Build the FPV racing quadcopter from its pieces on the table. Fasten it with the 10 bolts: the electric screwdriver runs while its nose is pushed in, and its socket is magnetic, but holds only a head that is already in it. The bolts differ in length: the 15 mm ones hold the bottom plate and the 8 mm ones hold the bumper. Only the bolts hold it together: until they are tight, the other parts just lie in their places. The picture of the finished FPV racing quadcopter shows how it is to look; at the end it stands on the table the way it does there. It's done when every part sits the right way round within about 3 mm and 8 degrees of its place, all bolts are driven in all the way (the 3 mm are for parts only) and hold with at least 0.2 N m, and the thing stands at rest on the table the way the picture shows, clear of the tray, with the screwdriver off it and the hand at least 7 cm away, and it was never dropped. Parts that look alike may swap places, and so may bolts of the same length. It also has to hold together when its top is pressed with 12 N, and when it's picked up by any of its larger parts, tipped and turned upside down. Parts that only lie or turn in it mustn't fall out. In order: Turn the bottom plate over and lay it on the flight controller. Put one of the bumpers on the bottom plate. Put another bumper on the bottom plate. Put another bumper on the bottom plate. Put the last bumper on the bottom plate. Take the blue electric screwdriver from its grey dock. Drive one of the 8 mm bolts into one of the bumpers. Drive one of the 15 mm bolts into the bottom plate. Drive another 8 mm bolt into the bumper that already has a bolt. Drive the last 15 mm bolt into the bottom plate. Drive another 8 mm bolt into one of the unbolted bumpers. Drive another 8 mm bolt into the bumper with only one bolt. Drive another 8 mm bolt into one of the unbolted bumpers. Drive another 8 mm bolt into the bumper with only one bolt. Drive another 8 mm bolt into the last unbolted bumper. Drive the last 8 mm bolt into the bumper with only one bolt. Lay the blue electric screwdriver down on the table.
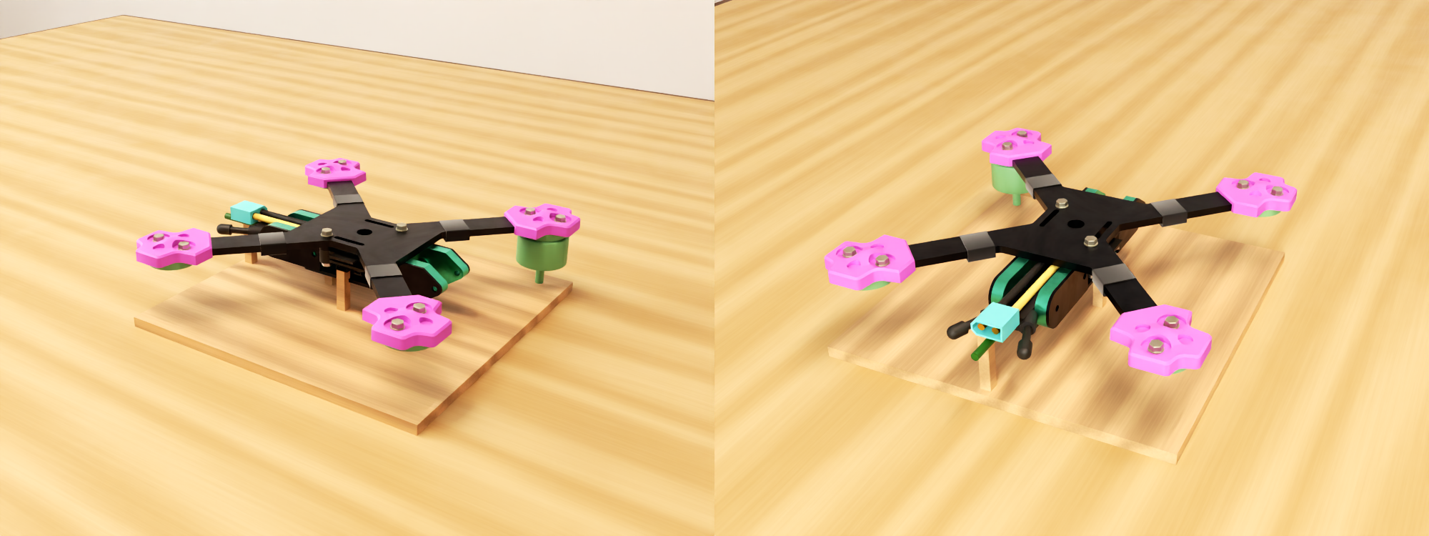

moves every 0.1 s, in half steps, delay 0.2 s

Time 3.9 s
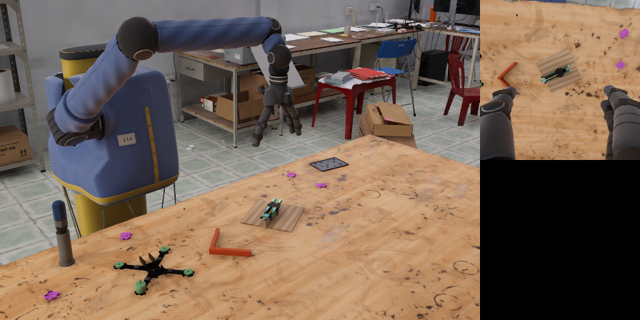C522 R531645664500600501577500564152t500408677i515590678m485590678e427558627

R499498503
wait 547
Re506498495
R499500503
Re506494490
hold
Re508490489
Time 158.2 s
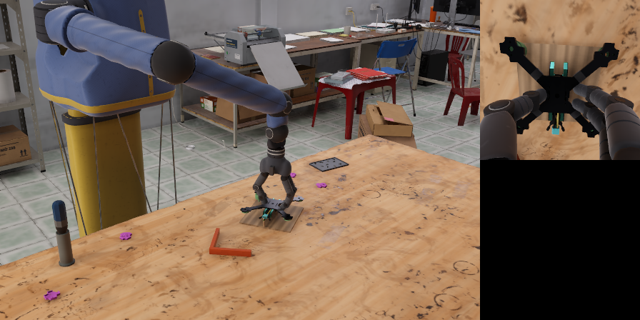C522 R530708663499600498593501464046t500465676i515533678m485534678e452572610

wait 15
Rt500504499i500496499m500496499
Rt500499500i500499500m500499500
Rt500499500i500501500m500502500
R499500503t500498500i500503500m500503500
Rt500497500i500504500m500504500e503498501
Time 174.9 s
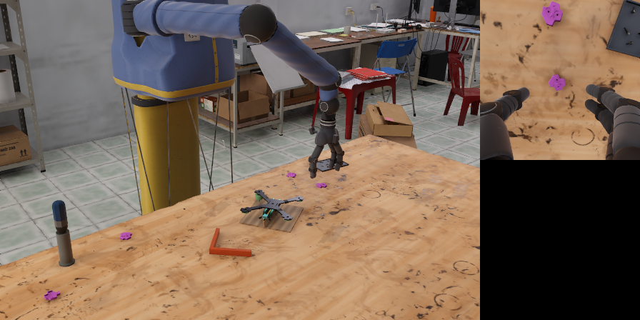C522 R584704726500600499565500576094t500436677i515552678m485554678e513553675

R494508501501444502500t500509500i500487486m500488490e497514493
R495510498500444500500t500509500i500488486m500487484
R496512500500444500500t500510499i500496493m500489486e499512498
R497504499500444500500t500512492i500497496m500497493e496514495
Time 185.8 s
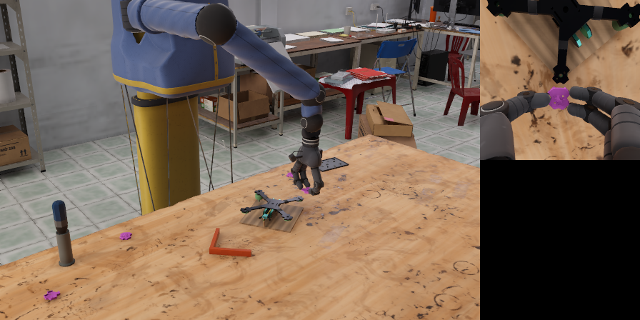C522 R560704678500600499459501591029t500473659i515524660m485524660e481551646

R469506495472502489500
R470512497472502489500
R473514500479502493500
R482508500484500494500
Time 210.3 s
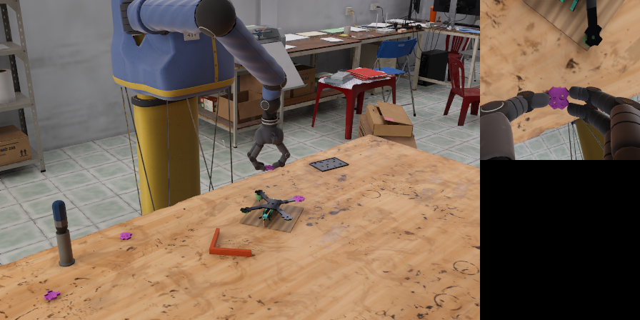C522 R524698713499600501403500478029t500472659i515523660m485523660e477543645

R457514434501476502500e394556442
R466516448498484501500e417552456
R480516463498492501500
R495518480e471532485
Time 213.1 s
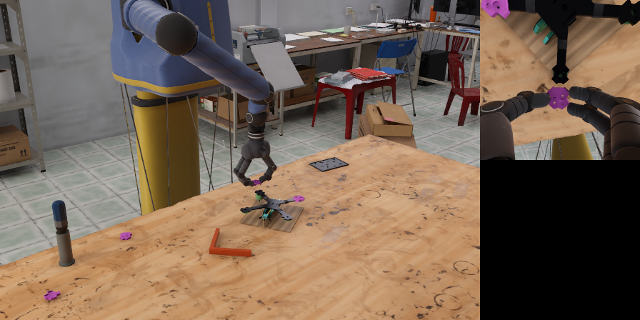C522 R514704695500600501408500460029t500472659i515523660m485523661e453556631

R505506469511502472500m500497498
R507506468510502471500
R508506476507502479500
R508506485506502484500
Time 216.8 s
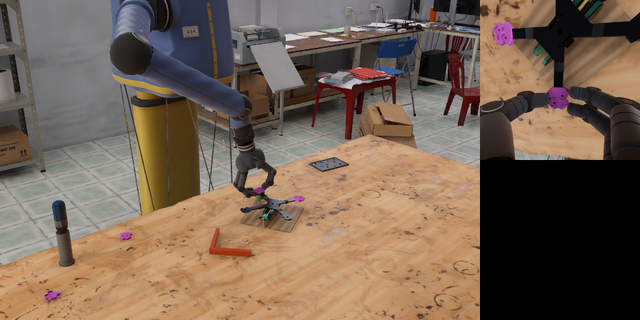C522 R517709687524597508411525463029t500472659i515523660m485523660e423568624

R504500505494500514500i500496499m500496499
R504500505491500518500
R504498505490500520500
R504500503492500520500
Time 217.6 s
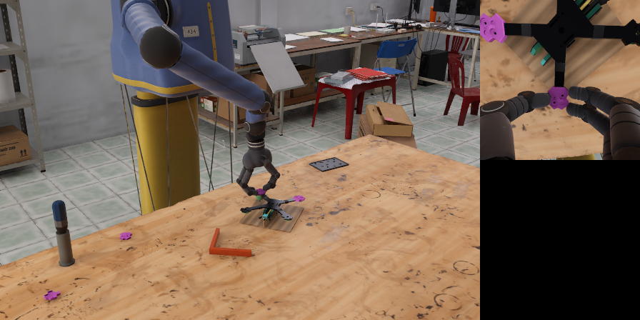C522 R518710687504600499408504462026t500473659i515522660m485522660e447564629

R499498503t500503499
Rm500498499
hold
Rt500502499i500498499
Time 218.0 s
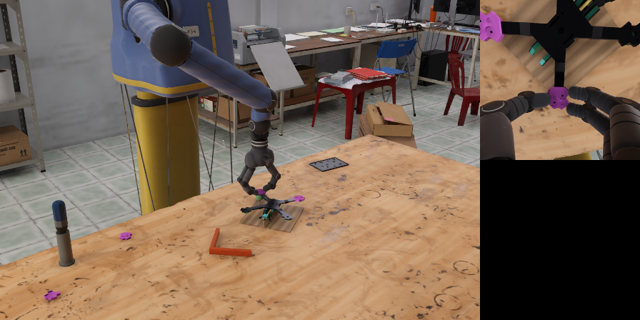C522 R518710687501600497408500462026t500473659i515522660m485522660e449563630

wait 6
Rm500499500
hold
hold
hold
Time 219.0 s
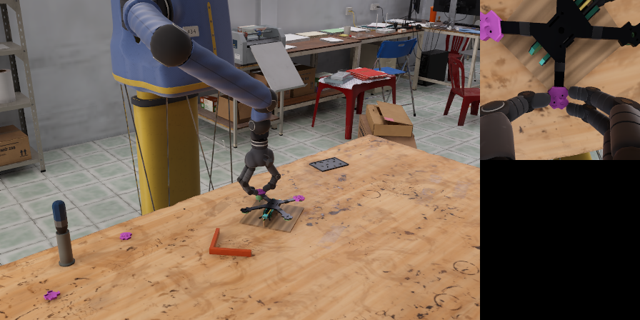C522 R518710687501600497408499462026t500473659i515522660m485521660e450563630

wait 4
Rt500501500i500499500
Rt500501500i500499500m500499500
Rt500499500i500501500m500502500
Rt500497500i500503500m500503500
Rt500495500i500505500m500505500
Rt500495500i500508500m500508500
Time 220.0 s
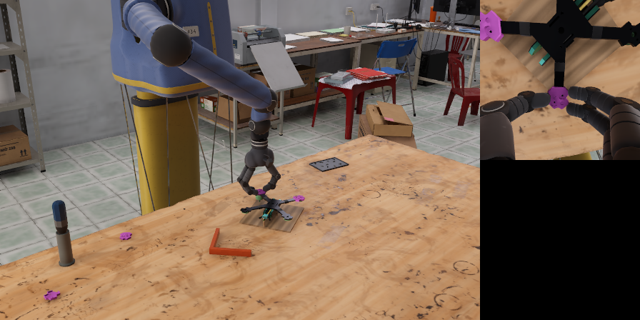C522 R518710687500600497408499462030t500471659i515524660m485523661e450563630

hold
Rt500499500
hold
hold
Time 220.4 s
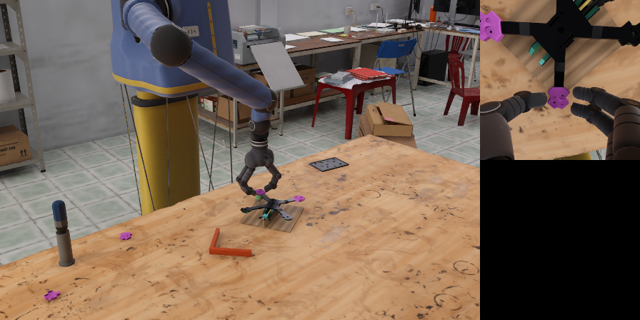C522 R518710687500600497408499462041t500467659i515531661m485531661e450563630

hold
Rt500501499
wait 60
R501488502
R500476500
R496462497
R489454496t500499501m500501500
R466454485500502500500
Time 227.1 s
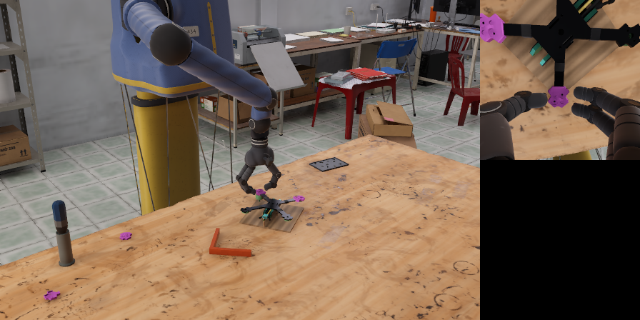C522 R518707687501600497408499462040t500468658i515531661m485531661e448561630

R440462473501504502500t500499500
R420476463501506502500e409478477
R416486459501506502500
R411492454501506502500
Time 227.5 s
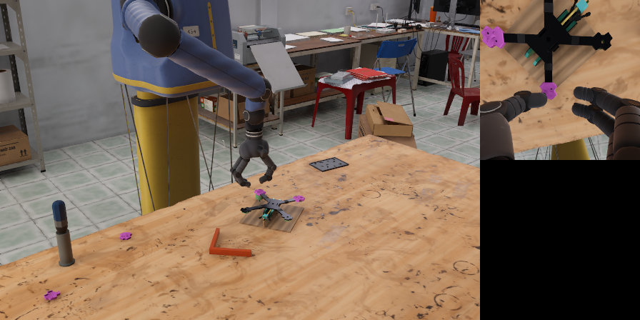C522 R509698682500600498407499463041t500467659i515531661m485531661e435554626

R409492450501506502500e384490485
R411494450501508502500
R412496451501508502500e384492494
R415496452500508500500
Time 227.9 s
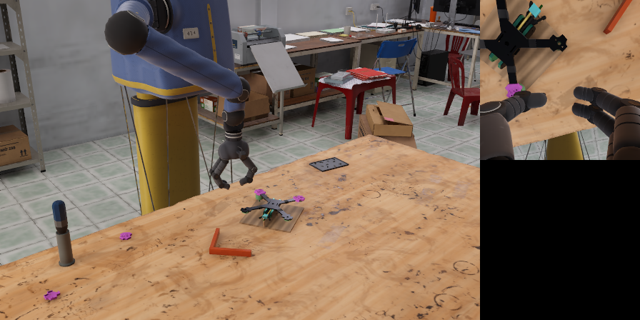C522 R490697672500600498405500468042t500467658i515531661m485531661e411552623

R416498454500506500500
R410500457501506502500e384500509
R408494456501508502500
R406494457500508500500
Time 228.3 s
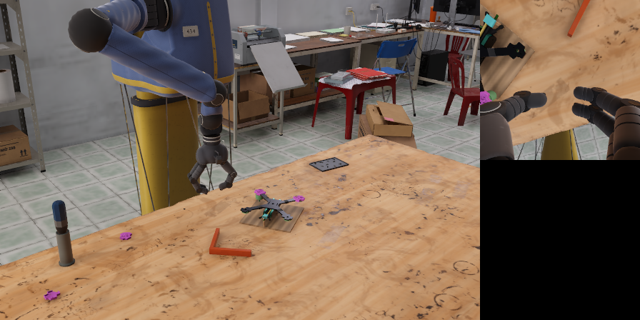C522 R471697662500600499404500473042t500467658i515531661m485531661e386551624

R404500457500508500500
R409500453498508501500
R411504454499506503500e376536542
R413502453501506502500e366556554
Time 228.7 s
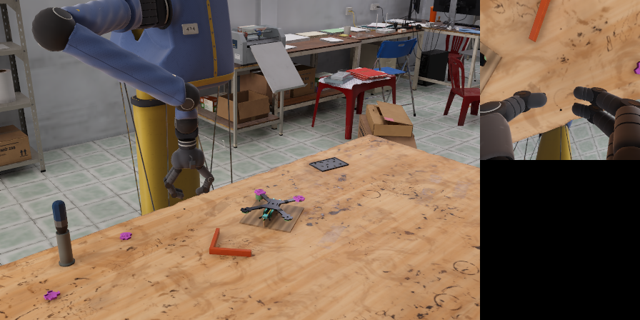C522 R451697652500600500402500478042t500467658i515531661m485531661e360552630

R408500451500508500500e370550558
R409494450500508500500
R412496456501508502500
R415496457501508502500e423496548
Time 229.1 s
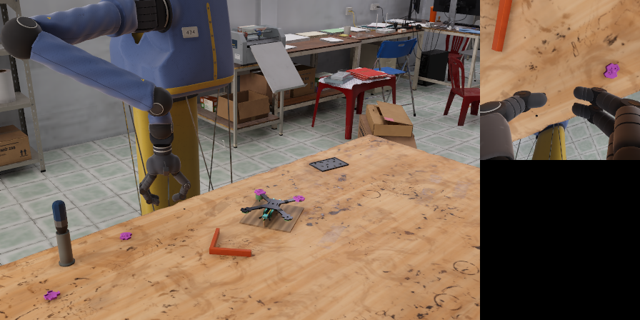C522 R432698641501600500401501483042t500467658i515531661m485531661e334560641

R413506458499506503500
R418520459498506501500
R428536466500508500500
R454544478
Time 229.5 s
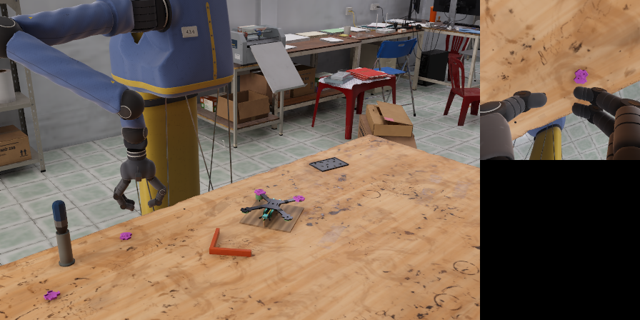C522 R414699632500600501401500488042t500467658i515531661m485531661e319560651

R480548494498504501500
R496544502
R500532504
R498516505
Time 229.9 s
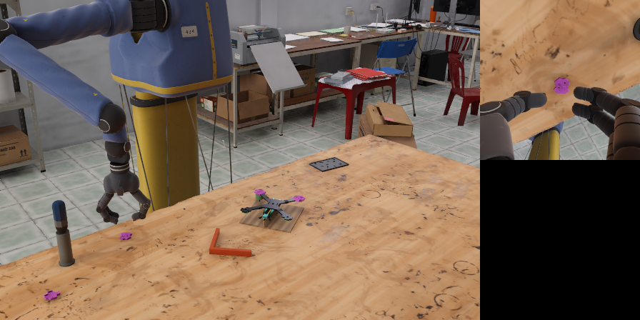C522 R405710628500600502400500492042t500467658i515531661m485532661e319563652

hold
hold
hold
R501498502
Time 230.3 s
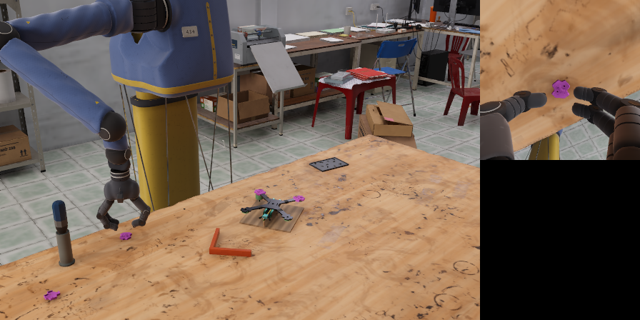C522 R405712628500600501400500492042t500467658i515531661m485532661e319563651

hold
hold
hold
hold
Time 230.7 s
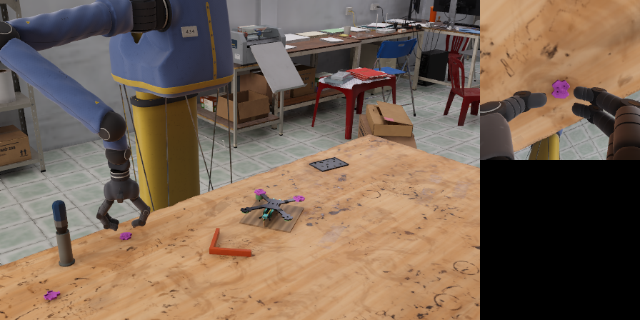C522 R405712628500600501400500492042t500467658i515531661m485532661e319563651

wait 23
R501498502
R499512503
R499528503
R499534503
R502528504
R502520504
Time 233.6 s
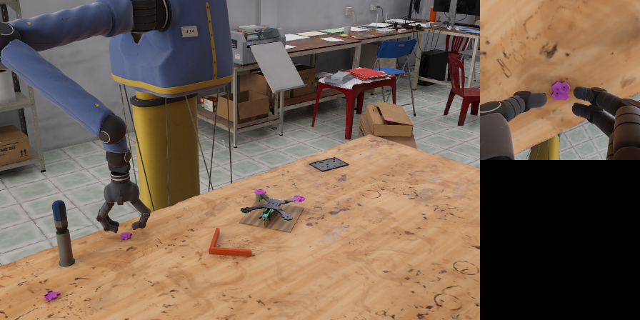C522 R405718628500600501400500492042t500467658i515531661m485532661e321565650

R501514502
R501510502
R499506503
Ri500501500
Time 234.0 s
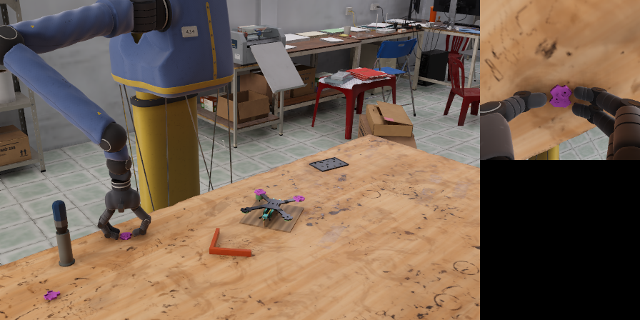C522 R405722628500600501400500492042t500467658i515531660m485531660e323566648

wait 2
Ri500502501
hold
R501502502t500500501i500502502m500501501
R501498502t500501501i500501502m500500501
Rt500505501i500496501m500496501
Rt500505500
Rt500505500i500495500m500495500
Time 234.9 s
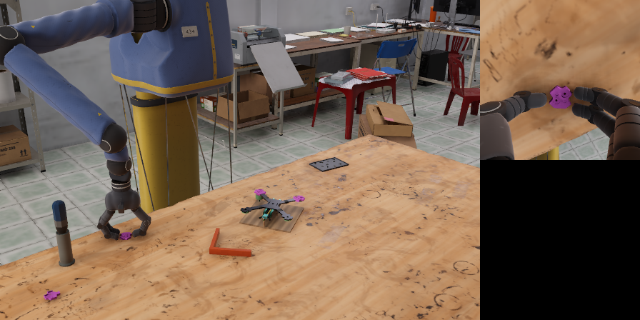C522 R405722628500600501400500492041t500468659i515531660m485531660e323566648

Ri500495500m500495500
Rt500502500i500495500m500495500
Rt500502500m500496500
Rt500499500i500500501m500497500
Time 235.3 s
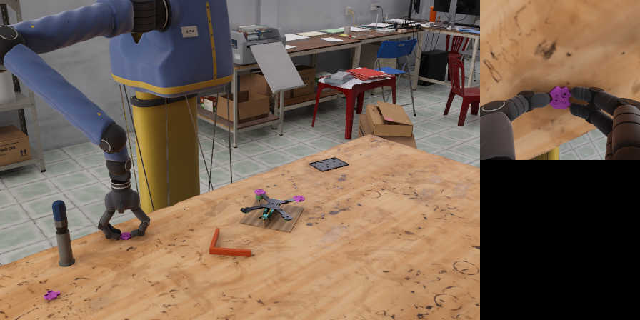C522 R405722628500600501400500492031t500473659i515526660m485526660e323566648

Rt500500499i500499500m500499500
R502492504t500501498i500498499m500498499
R504482505t500502499
R509472505t500503499i500497499m500497499
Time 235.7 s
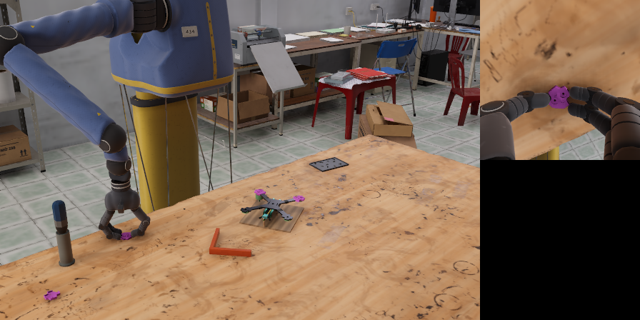C522 R405721628500600501400500492029t500472658i515524660m485524660e323566649

R509464505
R516454506
R527442509500498500500
R546434513500496500500t500504499
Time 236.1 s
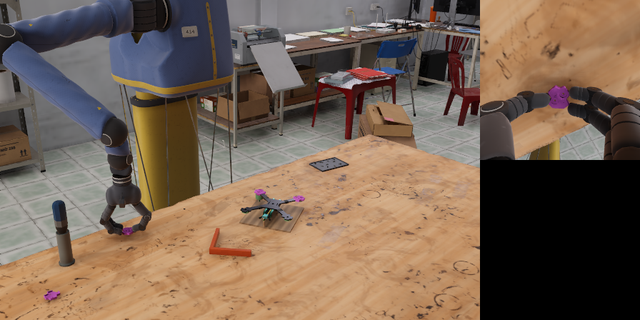C522 R407714628500600501400500492029t500472658i515524660m485524660e321565650

R563432516501494502500
R584444517501492502500
R598460519501492502500
R603476519501492502500
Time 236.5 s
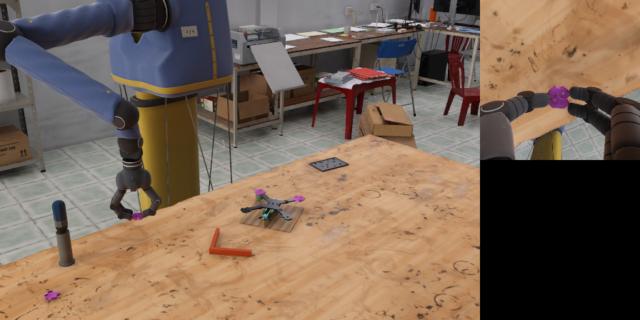C522 R419702631500600501401500488029t500472659i515524660m485524660e326563646

R600486518500492500500
R601494520502494499500e592500456
R600496523502494499500
R597498522500492500500
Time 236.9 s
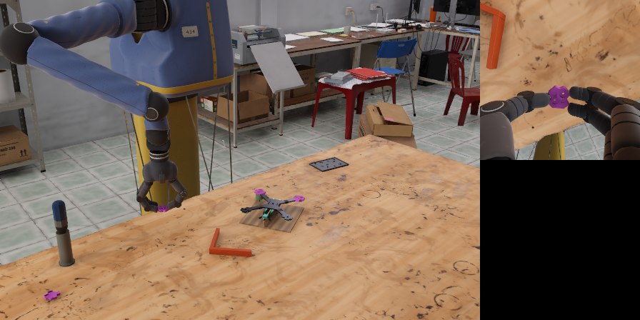C522 R443698635499600502402500482029t500472659i515524660m485524660e345563636

R595502521500492500500
R595498518499492498500e594506470
R597500518499494498500
R597498518499494498500
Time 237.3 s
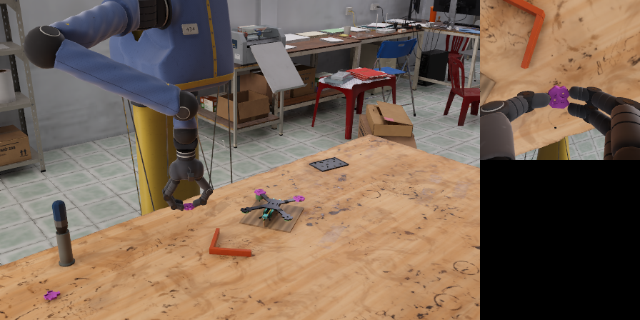C522 R461699638499600502403500477029t500472659i515524660m485524660e366564628

R598496519500492500500
R594496524500492500500
R591494523500494500500e593504491
R593494522499494498500
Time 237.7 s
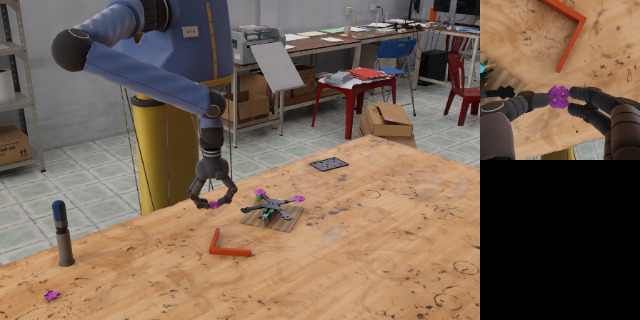C522 R484699642499600502404500472029t500472659i515524660m485524660e387566624

R598494519499492498500
R600498518500492500500
R604498517500492500500
R601500520499492498500e602506509
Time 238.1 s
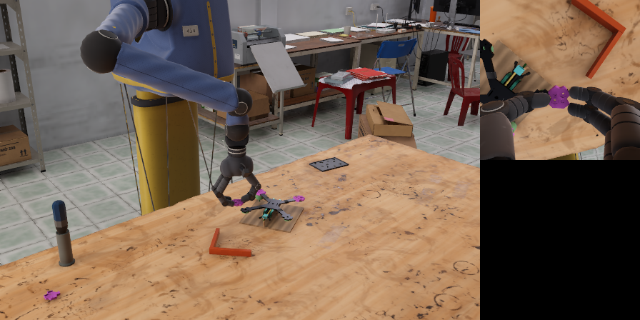C522 R505699645499600502406500467029t500473659i515524660m485524660e408567623

R601500525499494498500
R597500522499494498500
R590504517497494499500
R574508506497494499500
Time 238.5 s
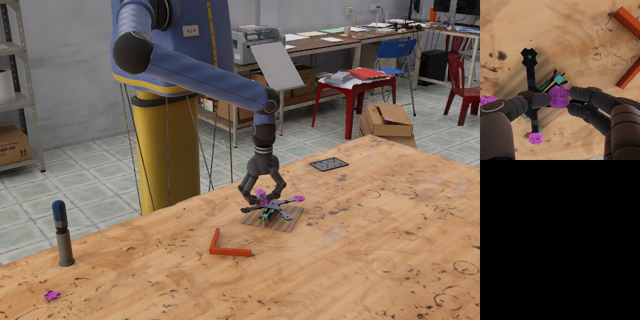C522 R524700649499600502407500463029t500473659i515524660m485524660e429568625

R555514503
R531516496
R513516494
R503510496
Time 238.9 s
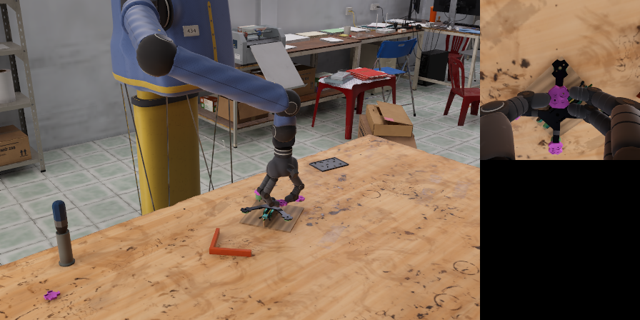C522 R536703649499600501408499460029t500473659i515524660m485524660e441571628

R500504500
hold
hold
hold
hold
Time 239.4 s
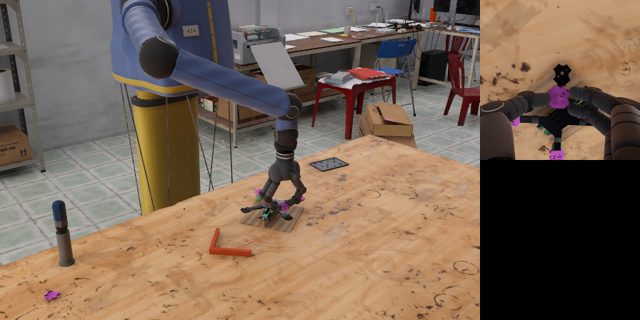C522 R536705648499600501408500460029t500473659i515524660m485524660e441572629

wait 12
R502498495504498494500
R503500483508498485500
R501502471511500477500
R501504464513500472500
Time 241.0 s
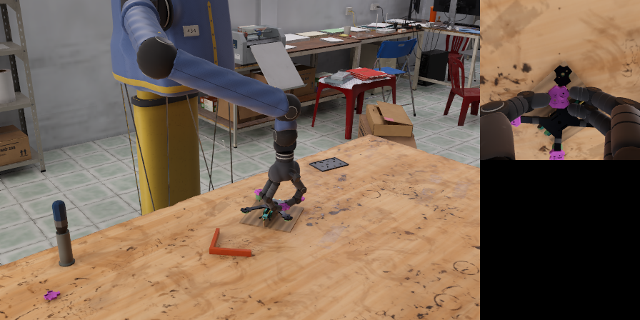C522 R537705646504600504409505460029t500473659i515524660m485524660e436573627

R501506466511498472500
R503506474507500479500
R504504485505500487500
R503504496
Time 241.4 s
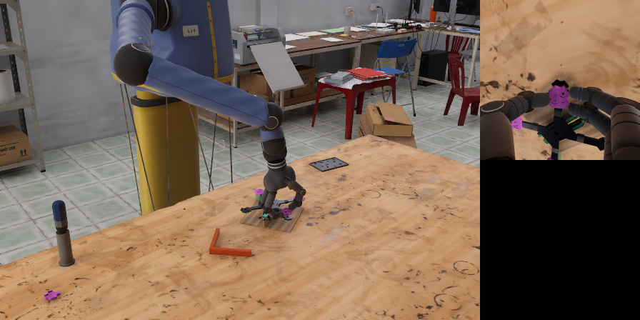C522 R538707639522597512412525460029t500473659i515524660m485524660e421577625

R500502500
hold
R498498501
hold
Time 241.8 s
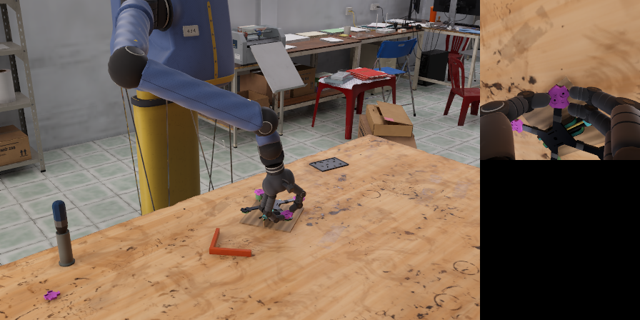C522 R538708638523596512412527460029t500473659i515524660m485524660e419578625

hold
Ri500498500
hold
hold
hold
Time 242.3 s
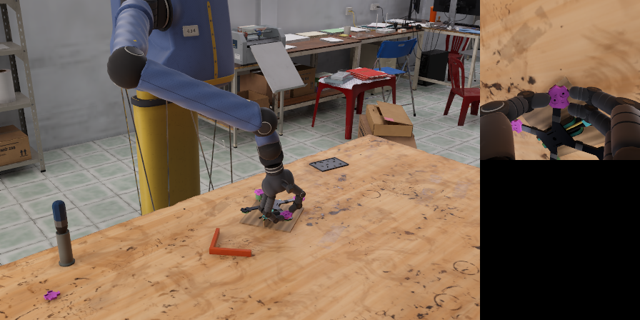C522 R538708638524596512412527461029t500473659i515524660m485524660e419578625

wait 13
R502498504
R504498503502500499500i500497499
R504500503
R501502502
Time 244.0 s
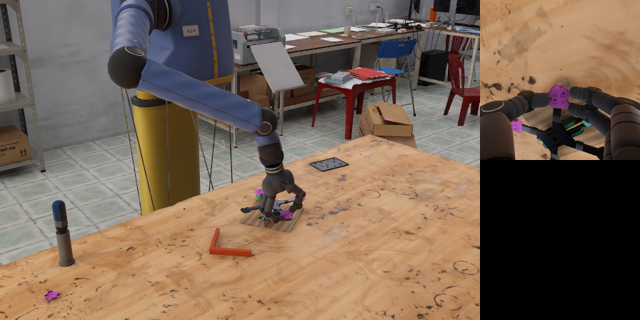C522 R538708639524596513412527461029t500473659i515524660m485524660e419578625

R502502504
R503500505
R505498506
R504496505499500503500
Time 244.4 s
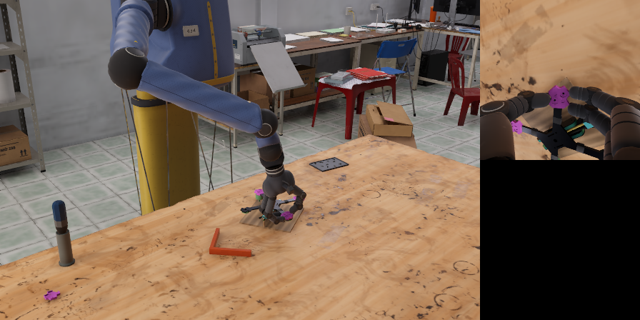C522 R539709639524596513412527461029t500473659i515524660m485524660e420579625

R504496505495500509500m500496499
R504498505492500515500
R504500505491500518500i500497499
R504500503490500520500i500496499
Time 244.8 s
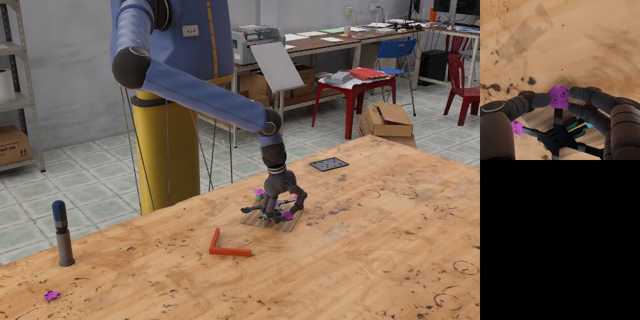C522 R539709639519598511411521460027t500474658i515523660m485523660e425578626

R502500504490500520500t500503499
R502498504491500518500
R500498504494500514500m500497499e552490511
R499498503494500512500
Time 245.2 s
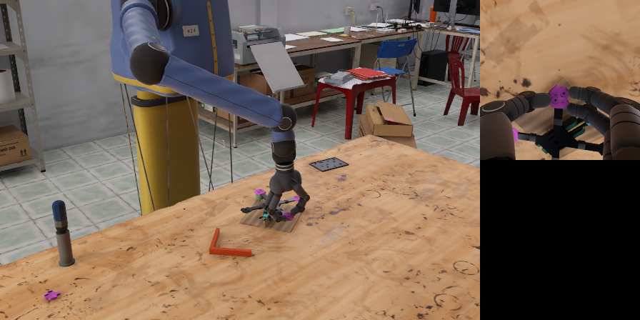C522 R540709639506600505409507459026t500474659i515523660m485522660e437575628

R497498504
hold
hold
R499498503m500499500
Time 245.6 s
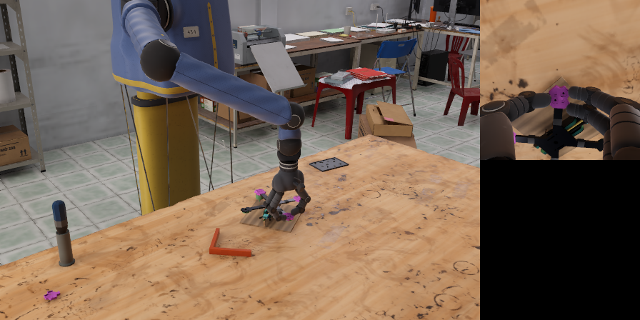C522 R539709639501600502409502459025t500474659i515522660m485521660e442574629

hold
Rt500502499i500498499
hold
hold
Rm500500501
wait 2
Rt500501499i500499499
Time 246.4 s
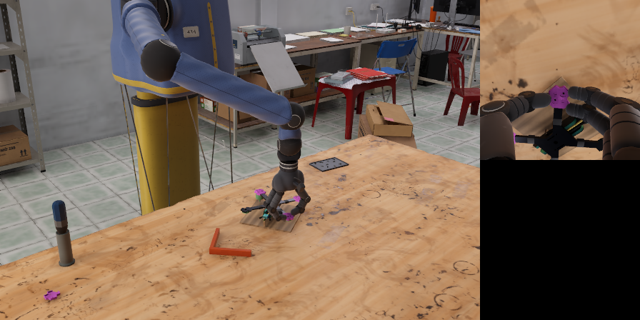C522 R539709639501600503409502459025t500474659i515522660m485521660e442574629

Rm500501500
Ri500499500
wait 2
Rt500502500
hold
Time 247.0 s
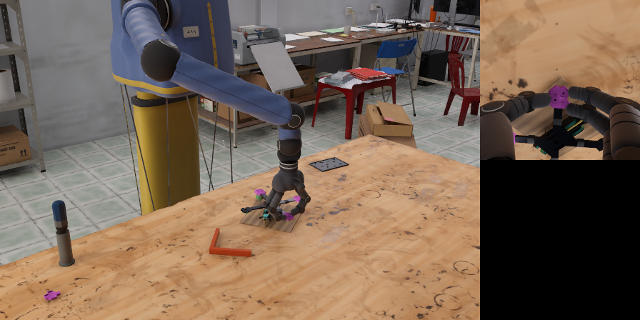C522 R539710639501600502409502459025t500474658i515522660m485521660e442574629

Rt500501500
Rt500500499i500499500
Rt500498500i500501500m500501500
Rt500497500i500503500m500503500
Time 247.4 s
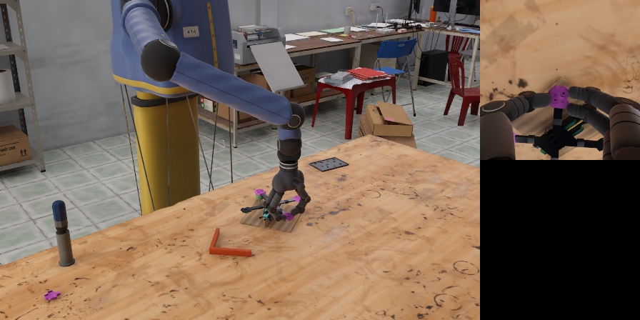C522 R539710639501600502409502459026t500474659i515522660m485521660e442574629

Rt500496500i500505500m500505500
Rt500494500i500508500m500508500
Rt500496500
Rt500498500
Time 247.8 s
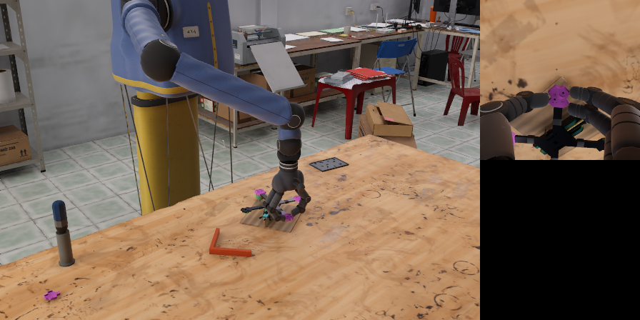C522 R539710639501600502409502459037t500468659i515528660m485527660e442574629

hold
Rt500501500
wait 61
R499488503
R499476503
R501462502
